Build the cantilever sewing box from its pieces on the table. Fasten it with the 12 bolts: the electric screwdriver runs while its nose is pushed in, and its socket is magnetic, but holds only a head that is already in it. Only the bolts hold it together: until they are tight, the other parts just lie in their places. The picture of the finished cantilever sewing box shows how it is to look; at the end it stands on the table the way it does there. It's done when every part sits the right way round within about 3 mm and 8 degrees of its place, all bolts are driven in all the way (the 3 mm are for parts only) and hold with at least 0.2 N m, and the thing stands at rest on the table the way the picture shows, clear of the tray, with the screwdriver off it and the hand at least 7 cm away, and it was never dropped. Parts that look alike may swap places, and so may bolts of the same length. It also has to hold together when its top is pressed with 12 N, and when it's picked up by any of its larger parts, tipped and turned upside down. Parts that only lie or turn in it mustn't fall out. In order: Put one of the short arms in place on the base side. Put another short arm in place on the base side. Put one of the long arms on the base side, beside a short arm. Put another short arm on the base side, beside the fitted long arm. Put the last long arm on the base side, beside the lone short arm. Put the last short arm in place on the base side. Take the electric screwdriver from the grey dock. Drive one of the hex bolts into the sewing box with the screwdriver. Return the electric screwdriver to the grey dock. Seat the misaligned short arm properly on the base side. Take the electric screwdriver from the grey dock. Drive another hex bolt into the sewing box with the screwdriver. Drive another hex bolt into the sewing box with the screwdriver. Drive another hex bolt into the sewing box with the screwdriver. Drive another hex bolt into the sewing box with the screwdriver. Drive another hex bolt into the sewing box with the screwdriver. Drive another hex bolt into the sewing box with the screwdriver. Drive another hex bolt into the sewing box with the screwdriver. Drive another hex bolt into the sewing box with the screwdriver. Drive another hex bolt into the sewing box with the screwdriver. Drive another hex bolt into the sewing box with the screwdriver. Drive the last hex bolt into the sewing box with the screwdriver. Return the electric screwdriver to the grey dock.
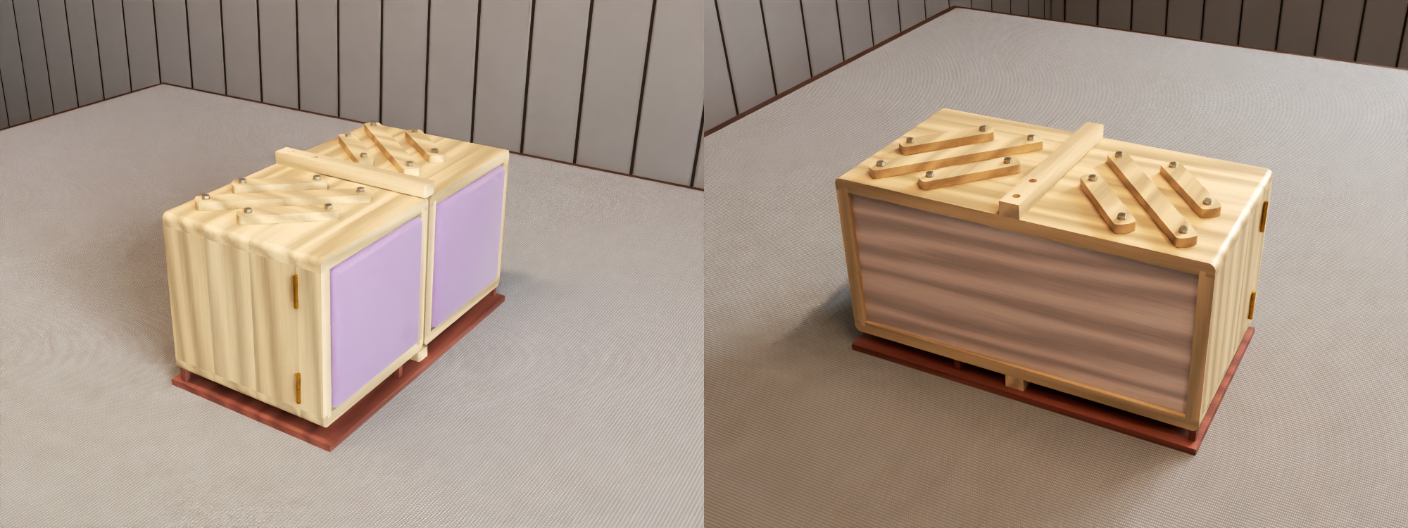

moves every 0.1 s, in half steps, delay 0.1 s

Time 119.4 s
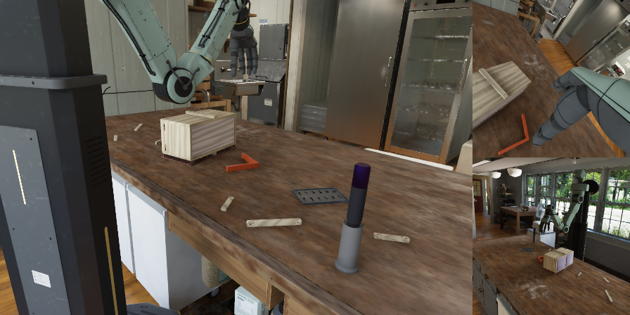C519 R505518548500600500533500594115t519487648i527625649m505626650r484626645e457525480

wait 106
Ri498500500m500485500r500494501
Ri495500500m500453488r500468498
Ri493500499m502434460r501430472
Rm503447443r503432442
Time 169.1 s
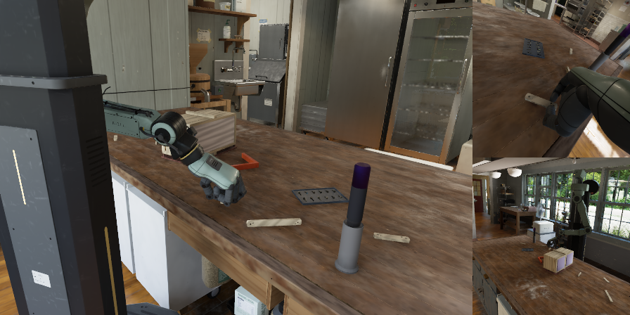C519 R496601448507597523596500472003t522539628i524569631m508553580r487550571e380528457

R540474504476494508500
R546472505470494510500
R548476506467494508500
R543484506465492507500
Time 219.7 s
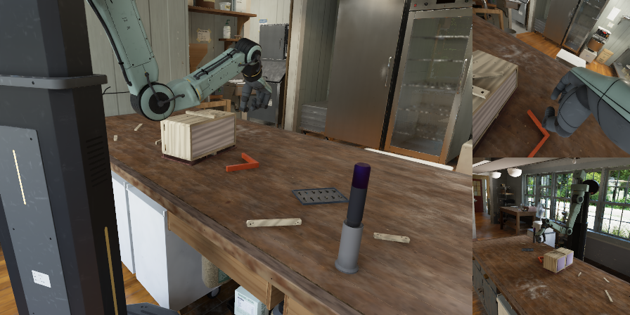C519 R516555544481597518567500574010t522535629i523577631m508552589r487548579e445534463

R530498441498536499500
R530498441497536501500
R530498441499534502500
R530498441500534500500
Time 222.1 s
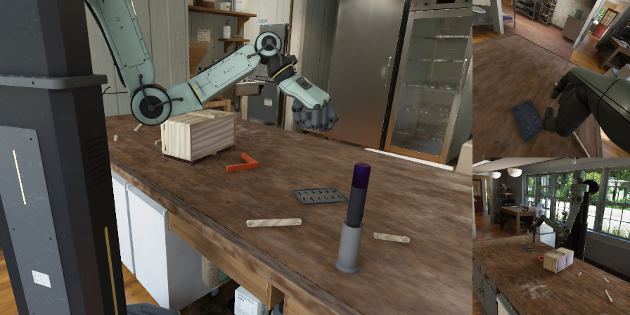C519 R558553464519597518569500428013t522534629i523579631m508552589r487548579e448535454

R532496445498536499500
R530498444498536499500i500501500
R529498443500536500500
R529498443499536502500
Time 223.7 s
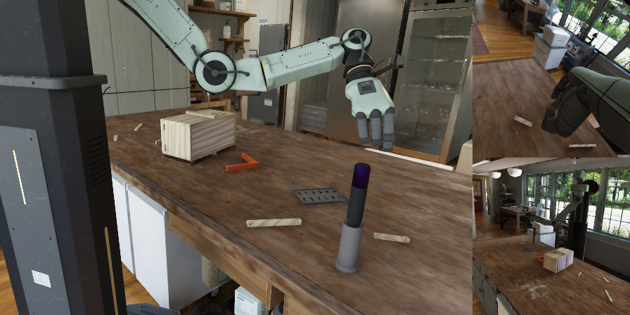C519 R585551417525597493476499403014t522533629i523580631m508552589r487548579e489513449

hold
hold
hold
hold
R499504502
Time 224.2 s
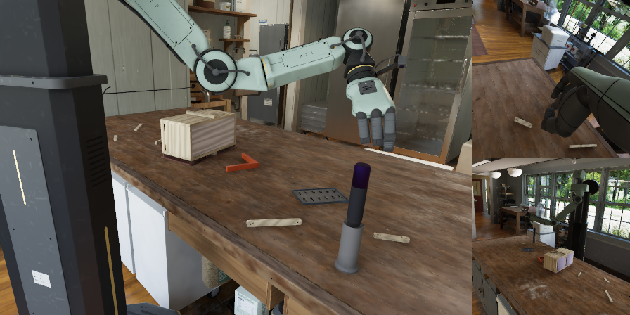C519 R585551417525597493476499403014t522533629i523580631m508552589r487548579e490512449

R500514500e500518500
R500528500e501532498
R500538500e500542500
R500544500e500548500
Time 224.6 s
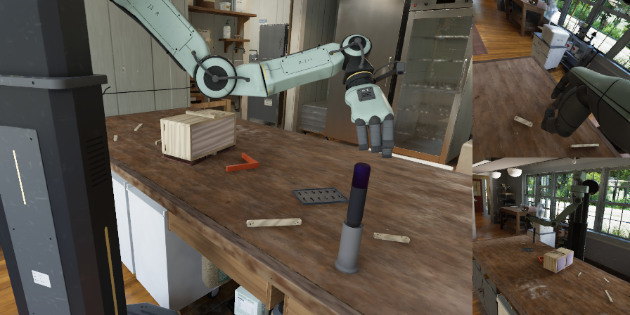C519 R584555417525597493476499403014t522533629i523580631m508552589r487548579e490516449

R500554500e500556500
R500560500e502564501
R500566500e503574499
R500568500e504584500
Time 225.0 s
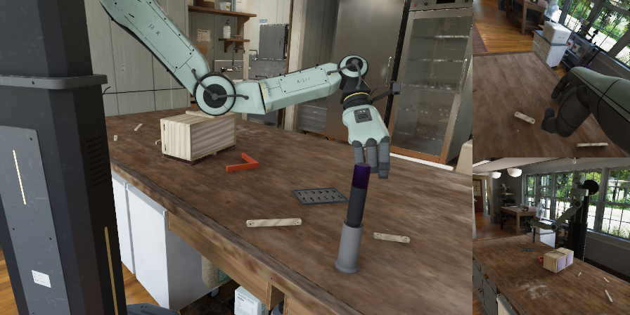C519 R585568417525597493476499403014t522533629i523580631m508552589r487548579e489526449

R500568500e507592500
R500566500e509600501
R502562501e512604500
R502556501e514606500
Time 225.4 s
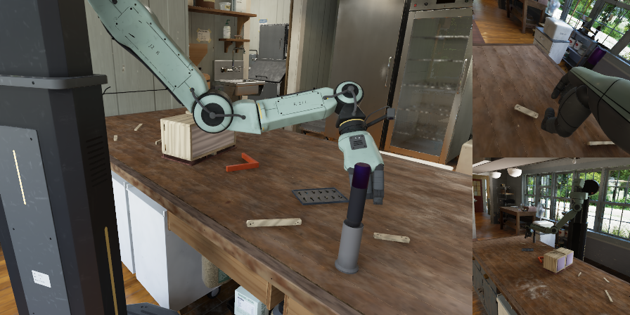C519 R584583417526596493477499403014t522533629i523580631m508552589r487548579e488538449

R502550501e516606501
R502540501e519600500
R503530499e519590500
R503518499e519576500
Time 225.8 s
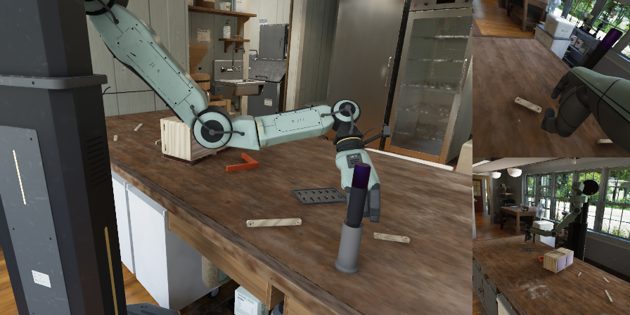C519 R584594417526596493477499403014t522533629i523580631m508552589r487548579e487548449

Re516558501
Re513542501
hold
hold
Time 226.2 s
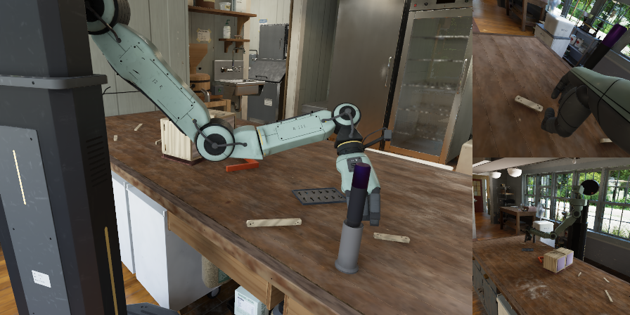C519 R585595417525597493476499403014t522533629i523580631m508552589r487548579e489556449

hold
hold
hold
hold
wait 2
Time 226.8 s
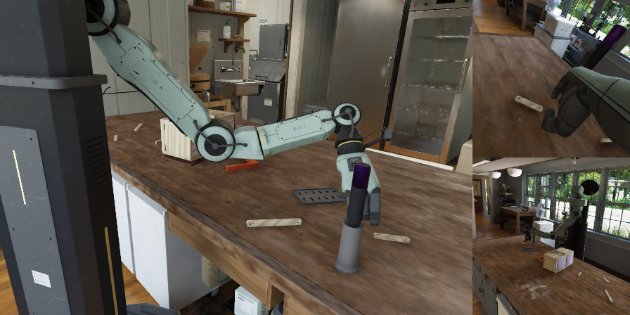C519 R585595417525597493476499403014t522533629i523580631m508552589r487548579e489557449

hold
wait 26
R500492496501498503500
R501478484500494507500
R504468472500488514500
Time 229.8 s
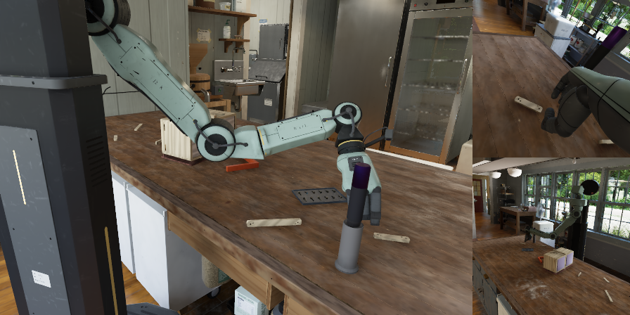C519 R585594416523597493477499403014t522533629i523580631m508552589r487548579e490556449

R504468460498482522500
R505476454496480526500
R505488454496480526500
R507496455494480525500
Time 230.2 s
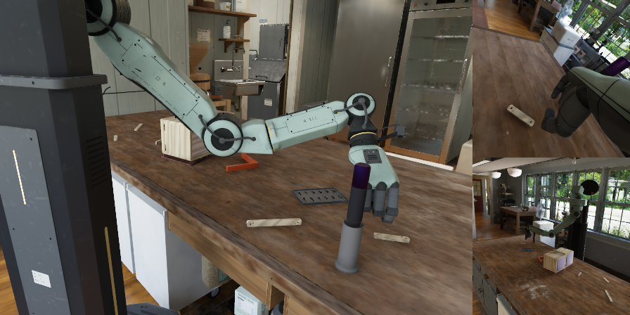C519 R585588407507600494491494401014t522533629i523580631m508552589r487548579e495552445

R507500455491480525500
R508500453491480525500
R506500452491482525500
R505504454490482524500
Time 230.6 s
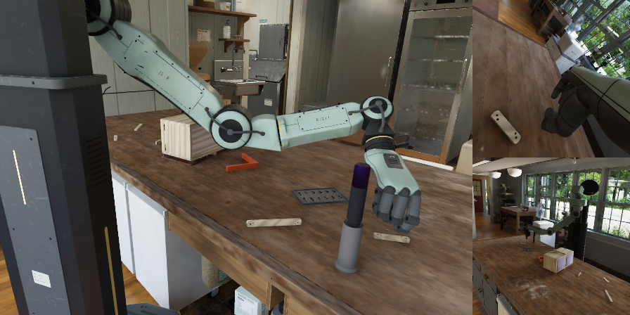C519 R586588396488599488508489401014t522533629i523580631m508552589r487548579e500545441

R504514455488480523500
R504526460487482520500e514490490
R504534467490486515500
R502532478494490510500
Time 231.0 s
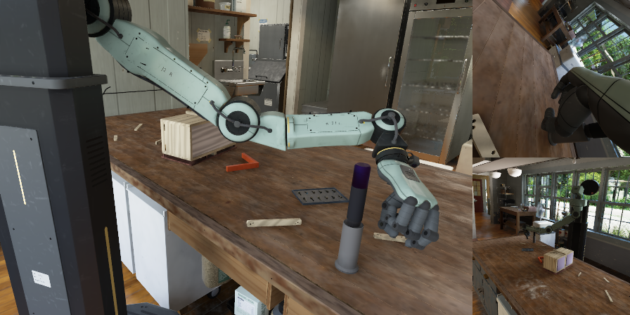C519 R586592386473594477524484404014t522533629i523580631m508552589r487548579e505540438

R502514489
R498504499
R499500502
hold
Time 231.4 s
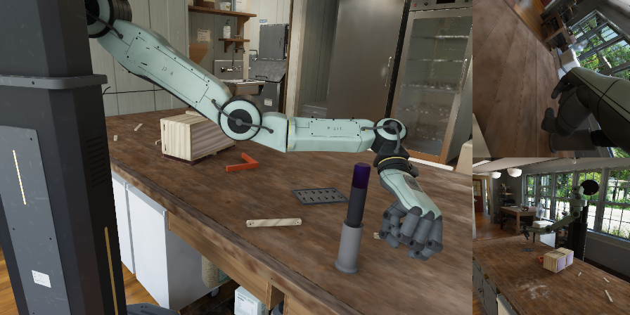C519 R586595384471592475527483405014t522533629i523580631m508552589r487548579e506539437

hold
hold
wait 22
R499500502
R502500508502504497500
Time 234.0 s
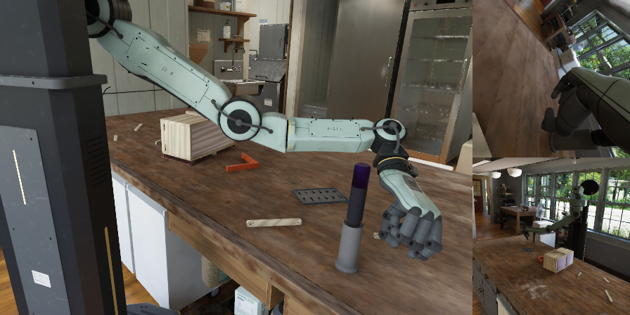C519 R586595384471592475527483405014t522533629i523580631m508552589r487548579e506539437

R504502517504508490500
R505504529508512484500
R505508541511516479500
R506508546511518474500
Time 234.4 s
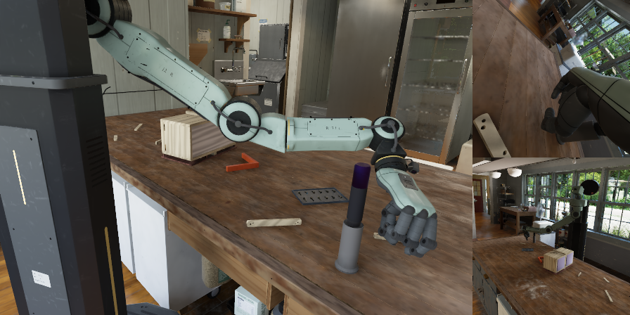C519 R587596390479596481519485403014t522533629i523580631m508552589r487548579e505540438

R506508546511518474500
R505508545511520474500
R505508545510520473500
R502510546507520474500
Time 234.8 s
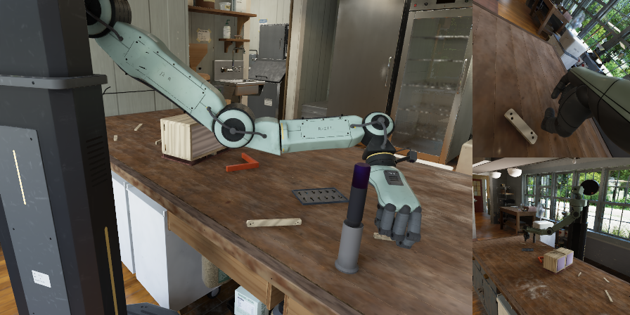C519 R590598400497600491501491400014t522533629i523580631m508552589r487548579e502545441

R499508547507520474500
R499510547505520473500
R501514543504520474500
R500524533503516480500
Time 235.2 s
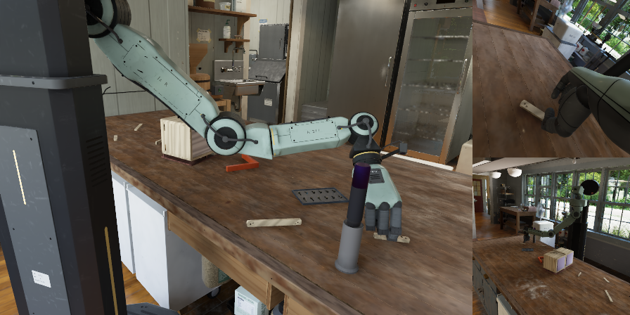C519 R591601411517598494485496401014t522533629i523580631m508552589r487548579e496551446

R500532523501510487500
R500528512
R501520503
R500512500
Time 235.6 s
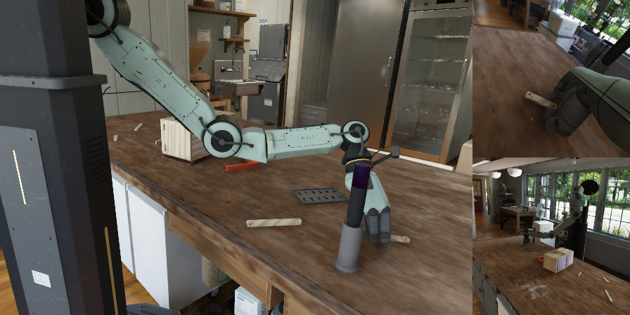C519 R591607415525597493478499402014t522533629i523580631m508552589r487548579e494554448

R500506500
hold
Ri499500500
hold
hold
Rt500499501
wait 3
Rt500499502i499501500
hold
hold
R498508499i500499500
Ri500499500
hold
Rt500498501
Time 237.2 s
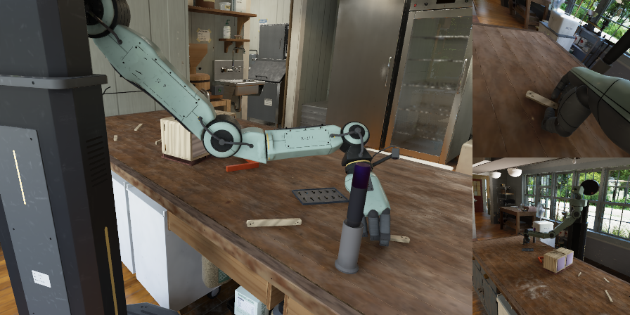C519 R591607415525597494478499402014t522533628i523580630m508552589r487548579e494554448

hold
hold
hold
Rt500498502
Ri500501500
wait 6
Rt500501501i500498500
R497506501t500504500i501495500
R497504501
Ri501495500
Rt499502500i500495500
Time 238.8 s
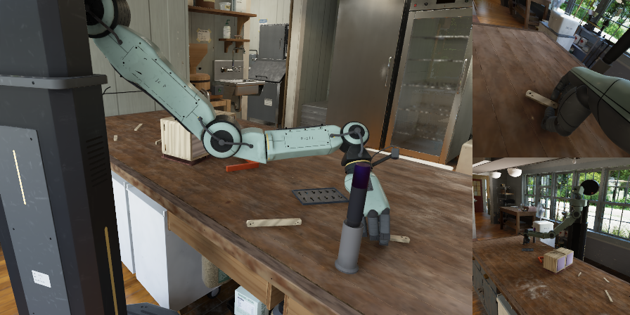C519 R591607415525597494478499402010t523535628i524576630m508552589r487548579e494554448

Rt499502500i500495500
Rt499502500i500495500
Rt500503500i501495500
Rt500503501i501495500
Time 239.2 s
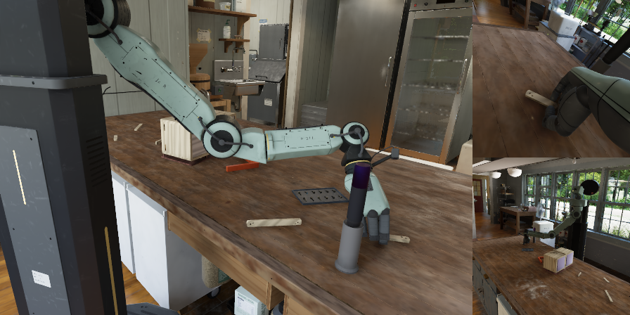C519 R591607415525597494478499402005t523538628i524571631m508552589r487548579e494554448

Rt500499500i500499499
Rt500501499i500498498m500500497r500501497
Rm500499496r500500496
Rt500503500i501497499
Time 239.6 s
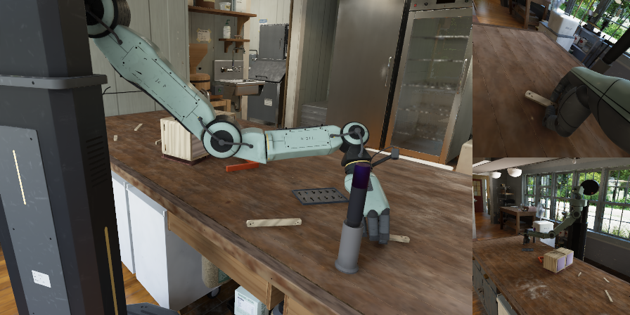C519 R591607415525597493478499402003t523538628i524569630m508553588r487549578e494554448

Rm500500496r500500497
R500502500m500500496r500501497
R500500500i500497499r500501497
R500494500m500501497r500501498
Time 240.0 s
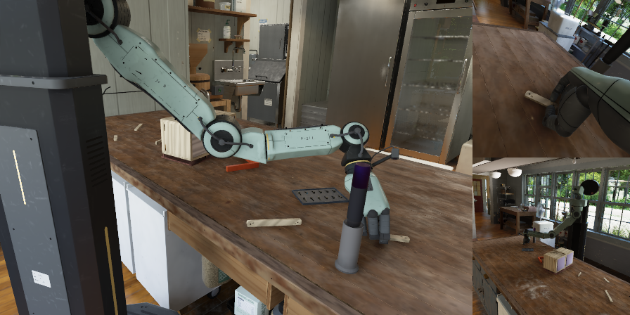C519 R591607415525597493478499402003t523539628i525569631m508552583r487549573e494554448

R500484500t500503499r500501498
R500476500t500504499i500496499
R499478502
R499484502
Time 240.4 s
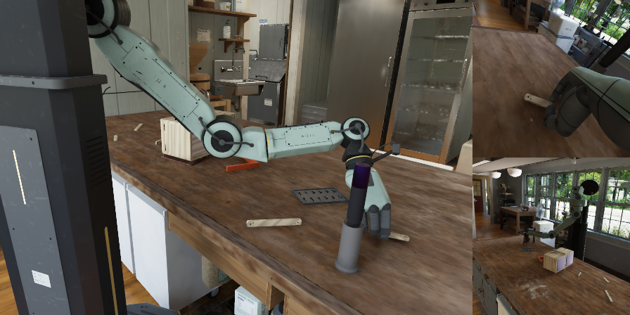C519 R591603415525597493478499402003t522539629i524568631m508553580r487550571e494554448

hold
R500498500
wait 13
Rt501504498
hold
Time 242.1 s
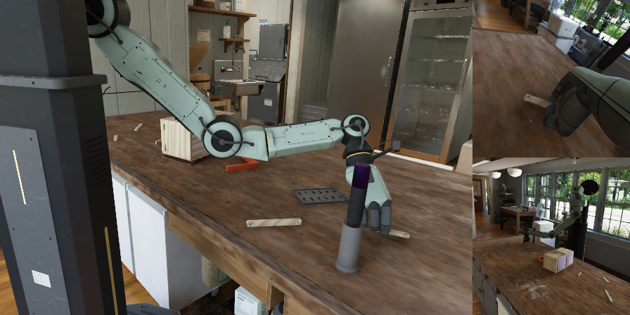C519 R591602415525597493478499402003t522539629i524568631m508553580r487550571e494554449

hold
hold
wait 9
R501498503
R500490507501498503500
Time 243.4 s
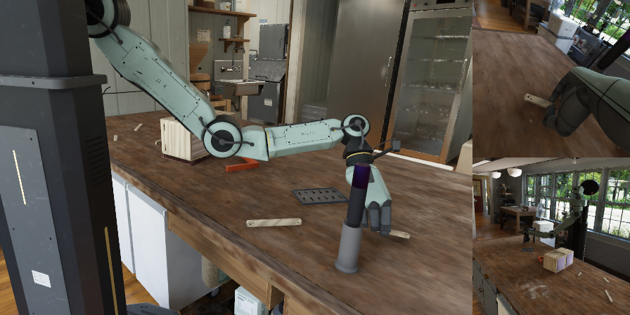C519 R591602415525597493478499402003t523539629i524568631m508553580r487550571e494554449

R499478516502492508500
R497460531503486514500
R495446542503480518500
R495442549502476523500
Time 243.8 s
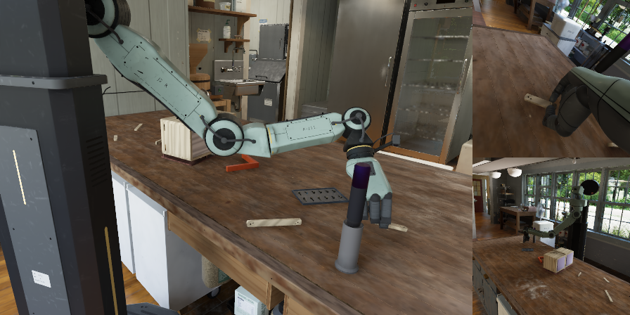C519 R590597419519598496484499401003t523539629i524568631m508553580r487550571e495552450

R495446553501476524500
R492456554500476526500
R489470555500476526500
R488484556499474525500
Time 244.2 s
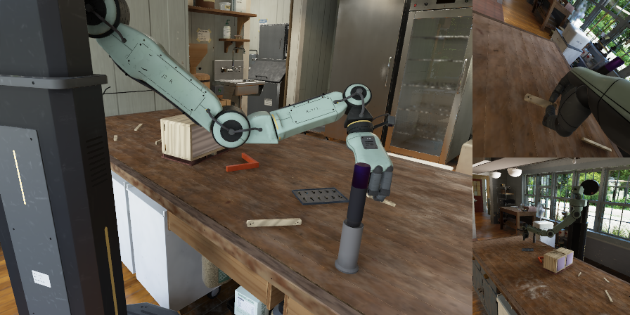C519 R588585431502600499503499400003t523539629i524568631m508553580r487550571e499548455

R487492558497474524500
R486498557496476526500
R487500555494476525500
R485500554495476523500
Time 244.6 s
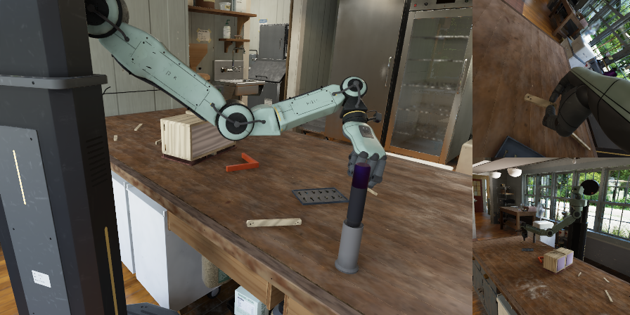C519 R585583443483598495522499402003t523539629i524568631m508553580r487550571e501544461

R481502554495476523500
R480502551491474522500
R481502549489474521500
R480502551489476521500
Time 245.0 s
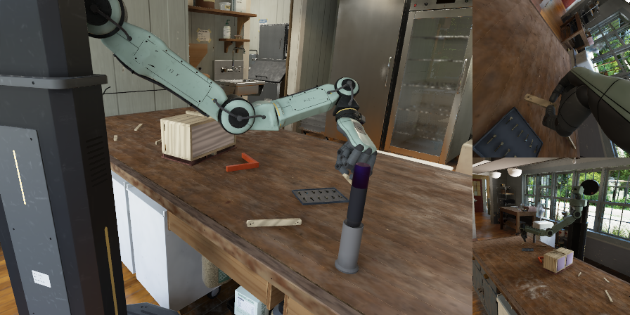C519 R580583455468593484541499409003t523539629i524568631m508553580r487550571e501543468

R479502553489476521500
R477502552487476520500
R475502551487476520500
R475502551486476519500
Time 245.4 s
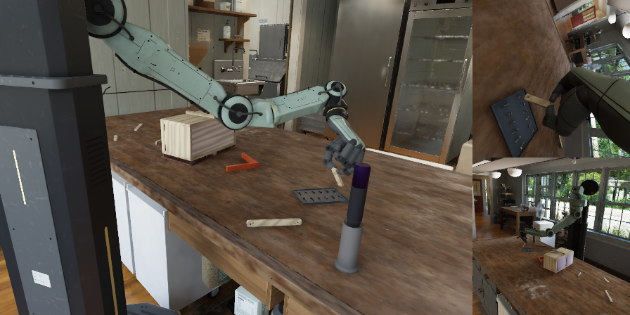C519 R575583466457585469557499418003t523539629i524568631m508553580r487550571e499541476

R475502551484476518500
R474502552484474518500
R473502551482474517500
R472504549482476514500
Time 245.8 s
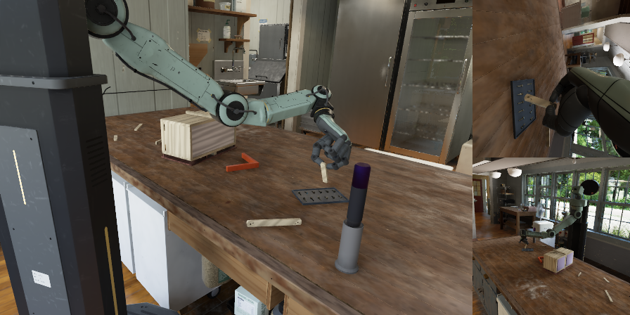C519 R570583476453573450572499431003t523539629i524568631m508553580r487550571e496541485

R471504546482476514500
R471504543482476514500
R469504542480476513500
R465506542478476512500
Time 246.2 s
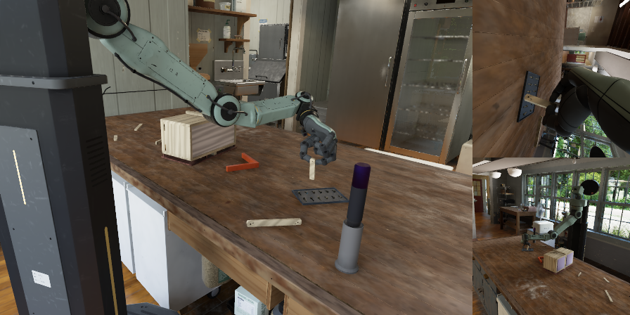C519 R564583486457559432584499446003t523539629i524568631m508553580r487550571e490544492

R463504541478474512500
R465502542478474510500
R465504542476476508500
R463504541476476508500
